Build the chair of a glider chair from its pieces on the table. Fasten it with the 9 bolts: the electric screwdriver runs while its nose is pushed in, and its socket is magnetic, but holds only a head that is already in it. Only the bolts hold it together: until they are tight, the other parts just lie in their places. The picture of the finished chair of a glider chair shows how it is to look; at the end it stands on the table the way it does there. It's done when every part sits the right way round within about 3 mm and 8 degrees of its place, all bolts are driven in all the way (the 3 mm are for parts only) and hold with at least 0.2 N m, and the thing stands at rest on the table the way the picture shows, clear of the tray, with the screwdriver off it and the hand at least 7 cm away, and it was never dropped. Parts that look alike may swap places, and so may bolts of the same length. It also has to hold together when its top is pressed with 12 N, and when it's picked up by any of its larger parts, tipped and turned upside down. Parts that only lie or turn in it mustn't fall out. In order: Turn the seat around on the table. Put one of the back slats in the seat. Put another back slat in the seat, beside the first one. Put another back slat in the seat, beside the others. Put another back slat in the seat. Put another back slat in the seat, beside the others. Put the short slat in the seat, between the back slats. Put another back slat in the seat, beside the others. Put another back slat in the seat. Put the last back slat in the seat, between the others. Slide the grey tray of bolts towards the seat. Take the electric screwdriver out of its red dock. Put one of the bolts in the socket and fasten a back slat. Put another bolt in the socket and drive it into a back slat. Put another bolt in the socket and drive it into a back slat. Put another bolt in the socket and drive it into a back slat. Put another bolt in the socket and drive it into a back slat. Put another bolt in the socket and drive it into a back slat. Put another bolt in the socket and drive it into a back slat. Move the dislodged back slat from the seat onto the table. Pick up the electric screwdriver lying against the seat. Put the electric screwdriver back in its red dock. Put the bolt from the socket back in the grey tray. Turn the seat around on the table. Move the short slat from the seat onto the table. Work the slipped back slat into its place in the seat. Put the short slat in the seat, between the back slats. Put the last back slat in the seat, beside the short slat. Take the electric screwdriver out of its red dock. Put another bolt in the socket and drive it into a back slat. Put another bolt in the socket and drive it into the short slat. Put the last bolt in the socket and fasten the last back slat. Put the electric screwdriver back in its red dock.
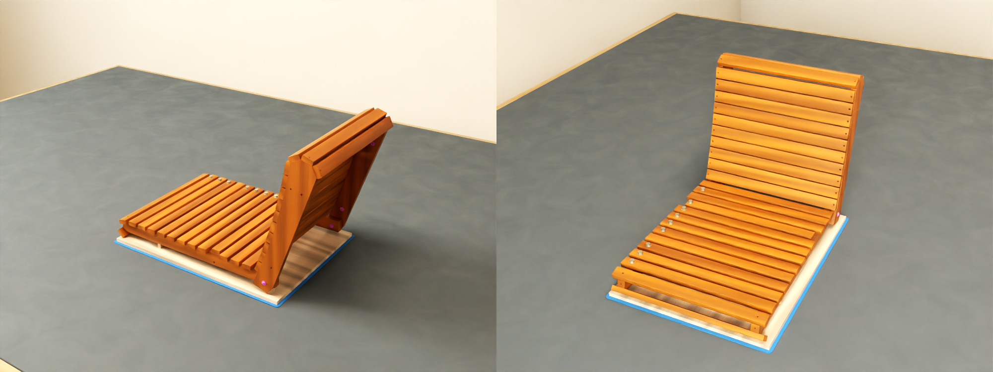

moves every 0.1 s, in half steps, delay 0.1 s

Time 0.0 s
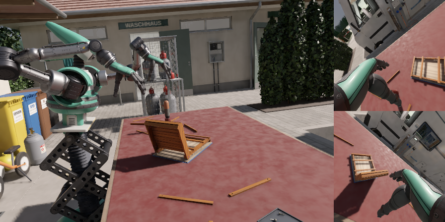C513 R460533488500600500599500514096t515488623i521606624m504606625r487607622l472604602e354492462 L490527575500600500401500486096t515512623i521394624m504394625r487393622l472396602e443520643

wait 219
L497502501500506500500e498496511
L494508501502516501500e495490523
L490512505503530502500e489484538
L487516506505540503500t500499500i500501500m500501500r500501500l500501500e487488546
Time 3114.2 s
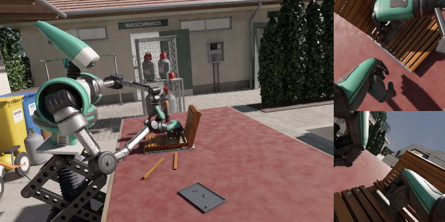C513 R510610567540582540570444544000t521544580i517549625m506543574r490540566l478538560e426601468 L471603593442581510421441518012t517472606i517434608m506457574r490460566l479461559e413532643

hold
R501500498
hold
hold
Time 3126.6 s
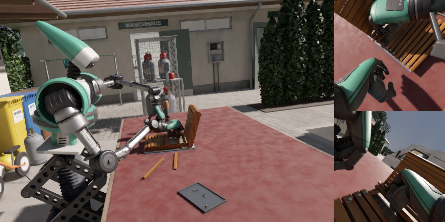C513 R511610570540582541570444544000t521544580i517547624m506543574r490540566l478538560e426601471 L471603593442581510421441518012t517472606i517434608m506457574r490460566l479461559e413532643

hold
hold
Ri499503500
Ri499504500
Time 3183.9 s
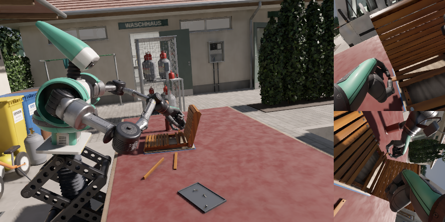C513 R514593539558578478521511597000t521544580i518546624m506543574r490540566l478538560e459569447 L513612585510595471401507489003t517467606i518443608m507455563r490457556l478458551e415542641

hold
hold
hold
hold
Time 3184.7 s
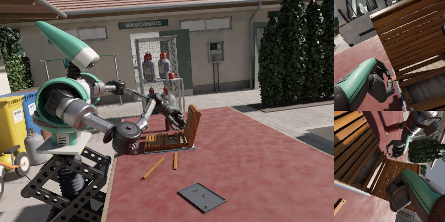C513 R514593539558578478521511597000t521544580i518546624m506543574r490540566l478538560e459569447 L513612585510595471401507489003t517467606i518443608m507455563r490457556l478458551e415542641

hold
hold
hold
hold
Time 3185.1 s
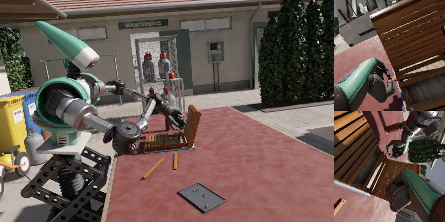C513 R514593539558578478521511597000t521544580i518546624m506543574r490540566l478538560e459569447 L513612585510595471401507489003t517467606i518443608m507455563r490457556l478458551e415542641

hold
hold
hold
hold
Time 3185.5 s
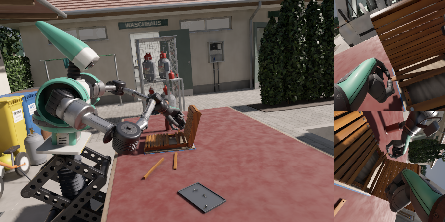C513 R514593539558578478521511597000t521544580i518546624m506543574r490540566l478538560e459569447 L513612585510595471401507489003t517467606i518443608m507455563r490457556l478458551e415542641

hold
hold
hold
hold
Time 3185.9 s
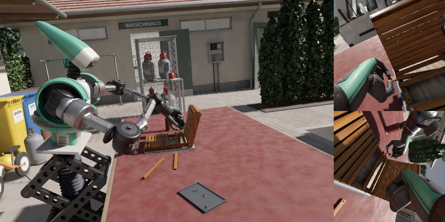C513 R514593539558578478521511597000t521544580i518546624m506543574r490540566l478538560e459569447 L513612585510595471401507489003t517467606i518443608m507455563r490457556l478458551e415542641

hold
hold
hold
hold
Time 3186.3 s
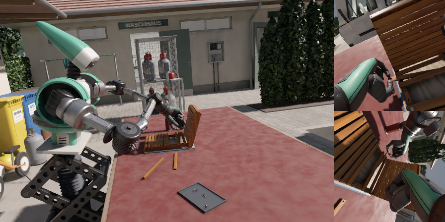C513 R514593539558578478521511597000t521544580i518546624m506543574r490540566l478538560e459569447 L513612585510595471401507489003t517467606i518443608m507455563r490457556l478458551e415542641

hold
hold
hold
hold
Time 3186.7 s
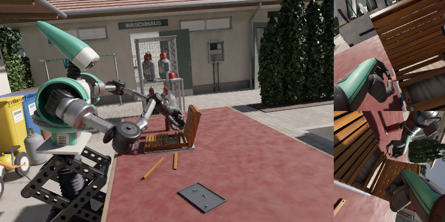C513 R514593539558578478521511597000t521544580i518546624m506543574r490540566l478538560e459569447 L513612585510595471401507489003t517467607i518443608m507455563r490457556l478458551e415542641

hold
hold
hold
hold
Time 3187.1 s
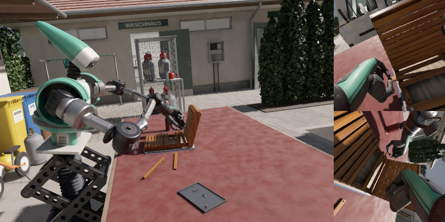C513 R514593539558578478521511597000t521544580i518546624m506543574r490540566l478538560e459569447 L513612585510595471401507489003t517467607i518443608m507455563r490457556l478458551e415542641

hold
hold
hold
hold
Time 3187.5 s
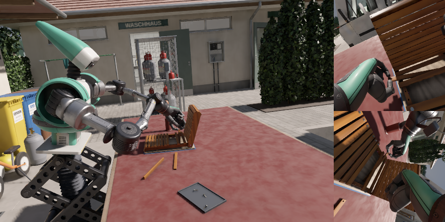C513 R514593539558578478521511597000t521544580i518546624m506543574r490540566l478538560e459569447 L513612585510595471401507489003t517467607i518443608m507455563r490457556l478458551e415542641

hold
hold
hold
hold
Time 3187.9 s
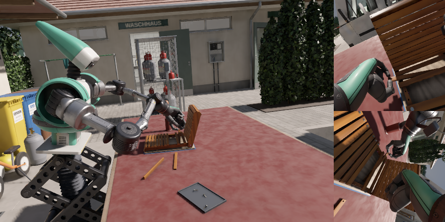C513 R514593539558578478521511597000t521544580i518546624m506543574r490540566l478538560e459569447 L513612585510595471401507489003t517467607i518443608m507455563r490457556l478458551e415542641

hold
hold
hold
hold
